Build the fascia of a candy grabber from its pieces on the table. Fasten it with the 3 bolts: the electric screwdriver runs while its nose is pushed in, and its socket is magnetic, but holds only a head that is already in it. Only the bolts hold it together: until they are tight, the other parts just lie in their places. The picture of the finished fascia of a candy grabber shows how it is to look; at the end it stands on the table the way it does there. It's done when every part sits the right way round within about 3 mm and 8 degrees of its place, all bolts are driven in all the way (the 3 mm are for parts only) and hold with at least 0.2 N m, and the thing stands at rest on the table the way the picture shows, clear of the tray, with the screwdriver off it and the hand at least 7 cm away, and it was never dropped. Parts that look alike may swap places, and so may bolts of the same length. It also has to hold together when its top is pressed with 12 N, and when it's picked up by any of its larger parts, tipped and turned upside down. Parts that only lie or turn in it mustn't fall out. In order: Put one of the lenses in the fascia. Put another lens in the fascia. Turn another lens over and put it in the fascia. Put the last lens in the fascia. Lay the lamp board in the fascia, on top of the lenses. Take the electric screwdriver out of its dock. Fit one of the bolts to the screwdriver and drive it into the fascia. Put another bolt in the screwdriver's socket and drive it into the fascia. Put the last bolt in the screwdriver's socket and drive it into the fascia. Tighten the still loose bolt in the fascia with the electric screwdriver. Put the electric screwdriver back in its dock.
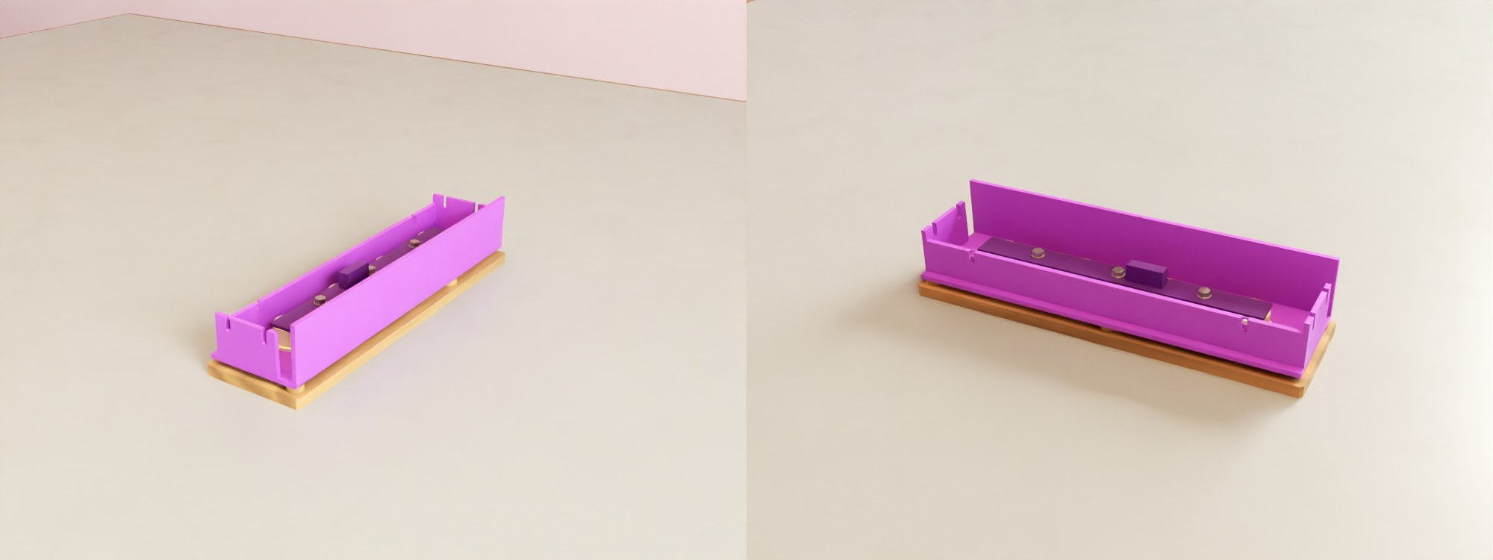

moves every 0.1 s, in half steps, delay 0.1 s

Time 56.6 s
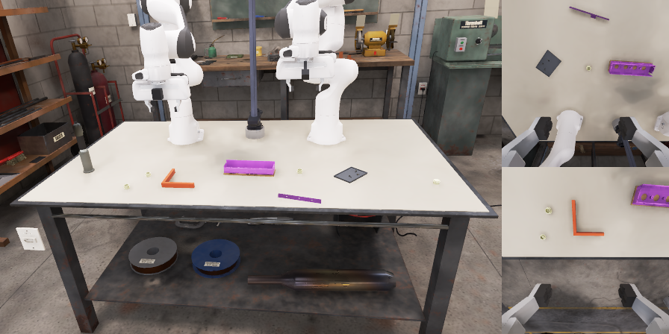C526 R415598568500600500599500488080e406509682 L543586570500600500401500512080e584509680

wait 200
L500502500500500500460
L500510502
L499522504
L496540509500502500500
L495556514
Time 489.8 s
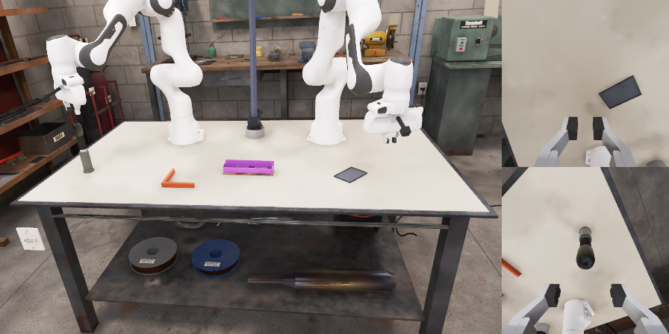C526 R311606609497600498425499566060e391509688 L619634556500600501401500490018e591512645

hold
hold
hold
hold
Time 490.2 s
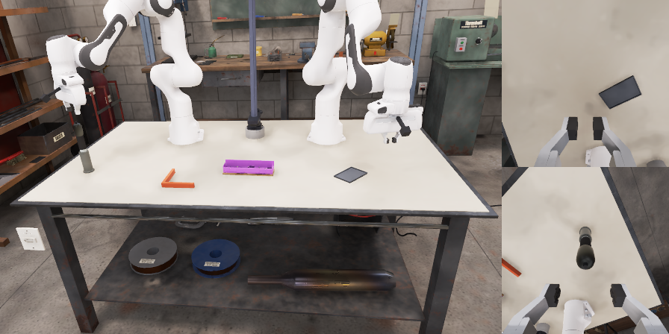C526 R311606609497600498425499566060e391509688 L619634556500600501401500490018e591512645

hold
hold
hold
hold
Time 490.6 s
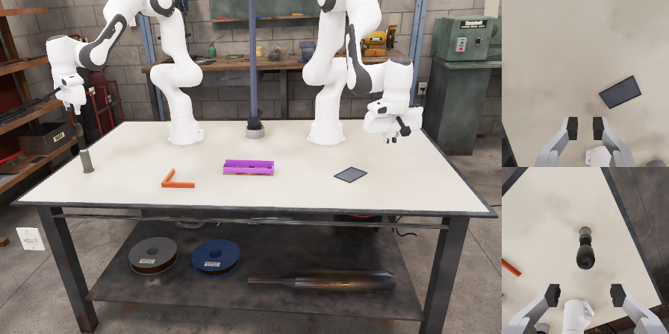C526 R311606609497600498425499566060e391509688 L619634556500600501401500490018e591512645

done
